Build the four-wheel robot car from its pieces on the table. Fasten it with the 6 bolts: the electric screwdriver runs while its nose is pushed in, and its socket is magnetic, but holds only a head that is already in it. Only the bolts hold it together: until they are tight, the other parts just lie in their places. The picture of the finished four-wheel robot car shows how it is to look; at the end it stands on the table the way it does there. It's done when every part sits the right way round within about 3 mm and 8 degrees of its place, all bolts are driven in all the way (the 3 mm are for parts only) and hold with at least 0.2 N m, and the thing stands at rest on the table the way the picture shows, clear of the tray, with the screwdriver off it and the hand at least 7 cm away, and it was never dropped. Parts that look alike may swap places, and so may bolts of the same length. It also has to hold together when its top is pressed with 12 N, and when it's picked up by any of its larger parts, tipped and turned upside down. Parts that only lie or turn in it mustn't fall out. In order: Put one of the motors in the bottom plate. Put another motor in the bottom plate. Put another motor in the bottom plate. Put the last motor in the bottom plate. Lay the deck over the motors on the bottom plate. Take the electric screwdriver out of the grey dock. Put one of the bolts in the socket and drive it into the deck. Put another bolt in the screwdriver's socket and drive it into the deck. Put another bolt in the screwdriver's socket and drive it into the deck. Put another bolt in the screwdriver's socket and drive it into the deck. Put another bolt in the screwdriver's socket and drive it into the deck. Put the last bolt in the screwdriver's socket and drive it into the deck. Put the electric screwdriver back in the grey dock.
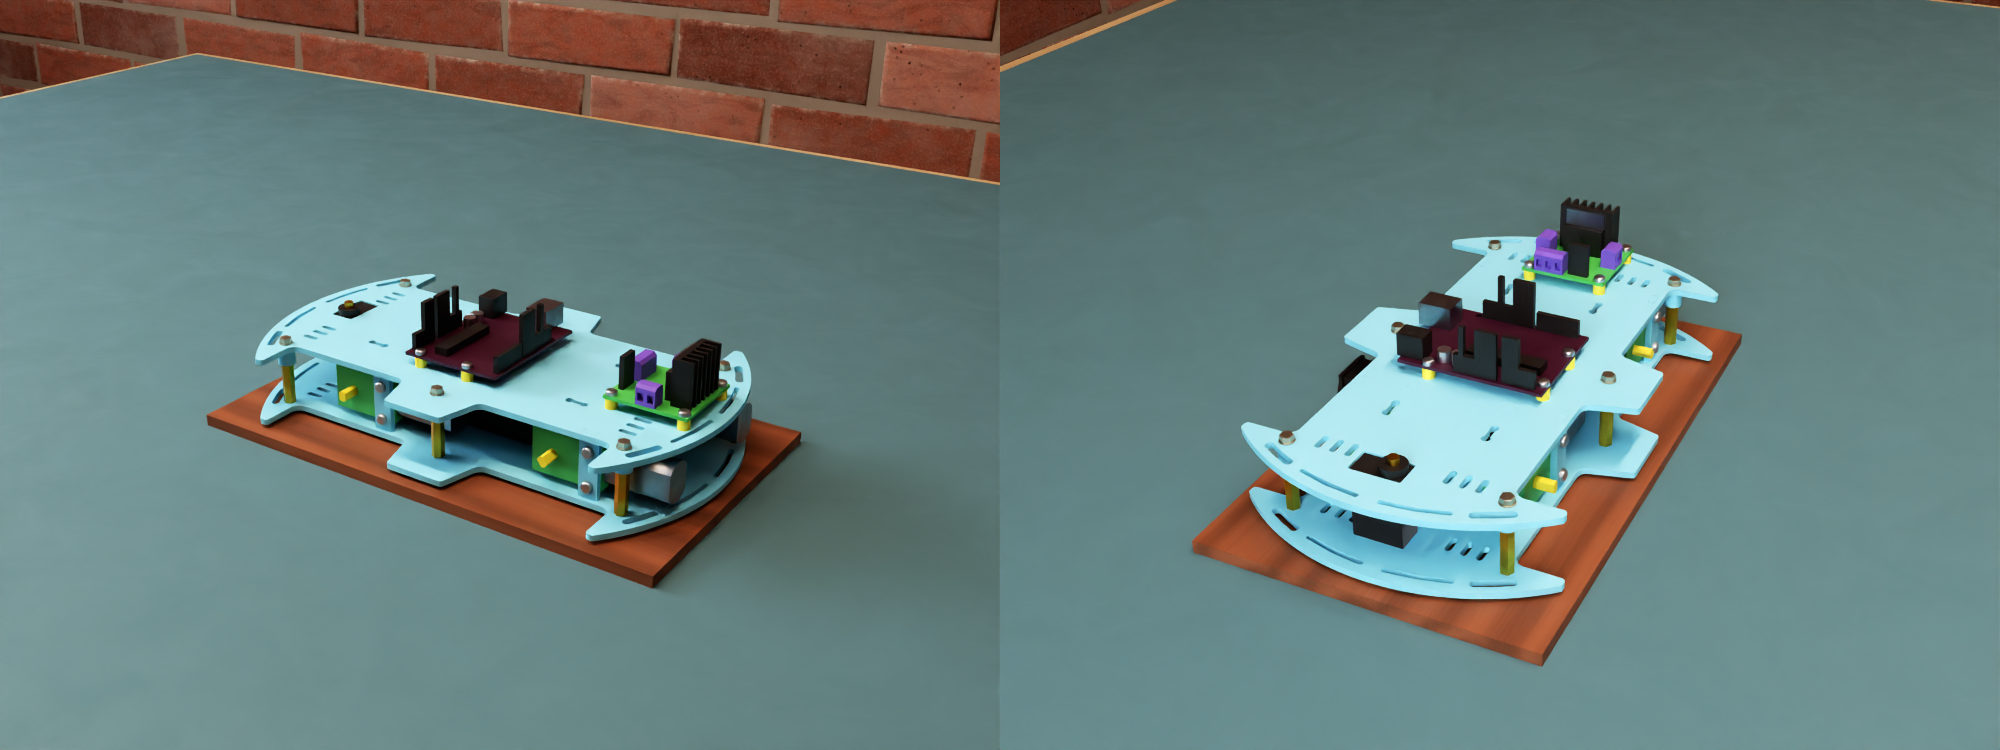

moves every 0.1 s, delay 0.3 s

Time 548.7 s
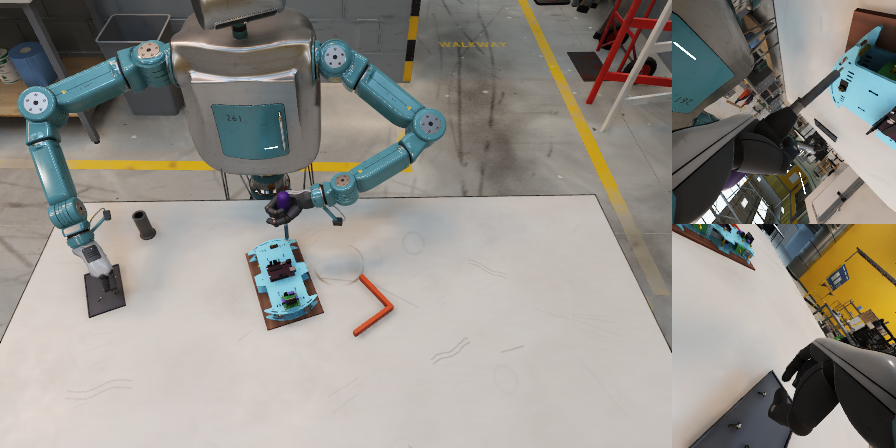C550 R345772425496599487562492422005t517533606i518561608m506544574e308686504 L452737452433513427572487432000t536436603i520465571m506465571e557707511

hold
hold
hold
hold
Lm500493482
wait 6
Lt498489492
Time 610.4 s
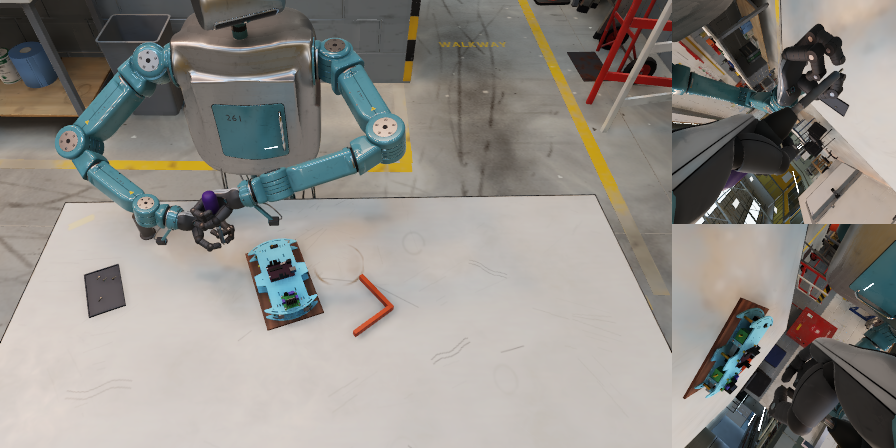C550 R425747440567520429572507569003t518534606i518560608m507544570e322713500 L413715430437516424574484435000t536435602i520465571m506465571e527685473

R486492483500508496500 L518508484501490500500
R484489472501513494500 L526512477500486499500
R481487467502516493500 L530514472500483499500i503489483
R477487465502517493500 L533516470500481499500m500491485
R475488466502517493500 L534516468501481500500
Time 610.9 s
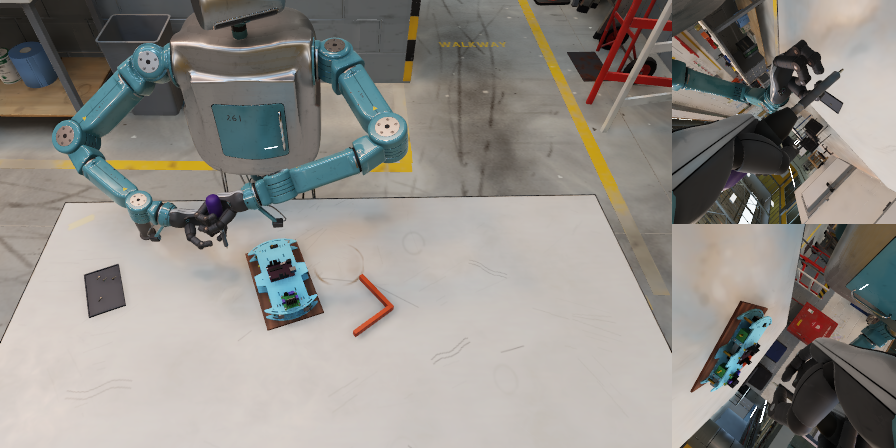C550 R419746441565519426575506566004t518533607i518561608m507544574e319713505 L416716428440516422577485438000t536435602i519465571m505465570e529684474

R473489468503517493500 L536515468501481500500m501491485
R472490471503518494500 L537514468501481499500e502496501
R469493474504518494500 L537514468500481499500e499496500
R467497476505518494500 L535514469500481500500
R466500478505518495500 L531515472501483500500
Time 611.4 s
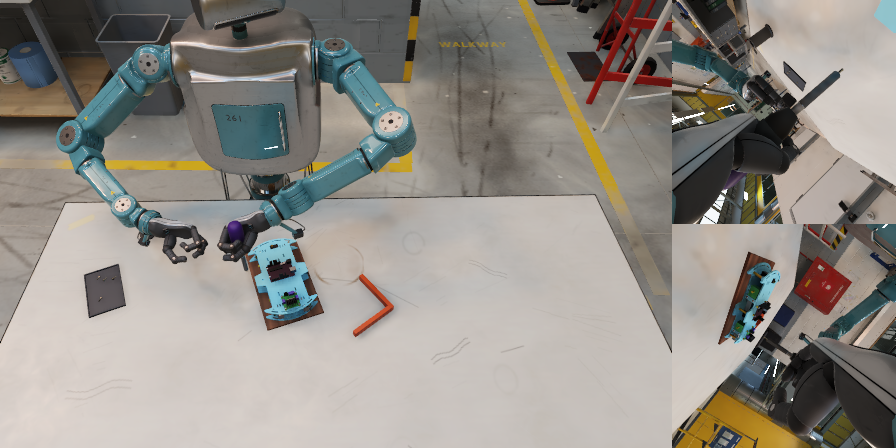C550 R408739423543515411590493543004t518533607i518561608m507544574e319716507 L434724412467516407592485465000t536435602i520465571m505466570e532681476

R465502479506517496500 L525517476501486499500
R464504481507517496500 L515519486501491499500e494510497
R464505483508517496500 L507519494500496500500e495512498
R464508487509516496500 L502511499
R463507489509516496500 L500503500501499500500
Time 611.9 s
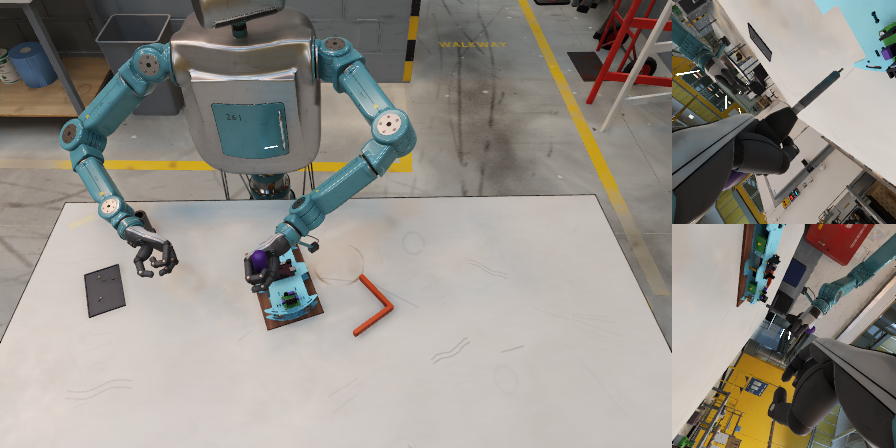C550 R390737409515521403598481511004t518533607i518561608m507544574e319717511 L454731396498516401599484496000t537435602i520465571m506466570e531683476

R463511493511515496500
R464514496512514496500 L499500501501500500500
R465516498512514496500 Li502489483
R465517501513513496500
R466518506514512496500 L500499500
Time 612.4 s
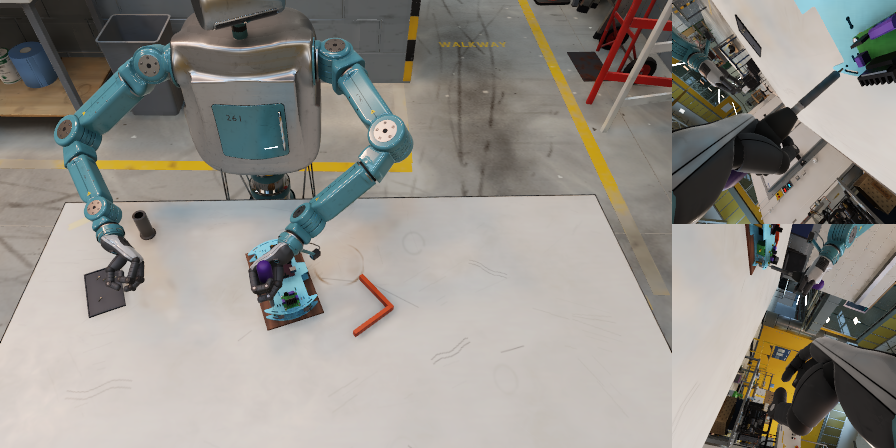C550 R367742401486539409594475476004t518533607i518561608m507544574e316714511 L457738393505516401599484502000t537435602i520465571m506466570e530686475

R469520510514511495500
R472521513515510495500
R474520514516509495500
R477519517516508494500 Lm500491485
R480520520516507493500
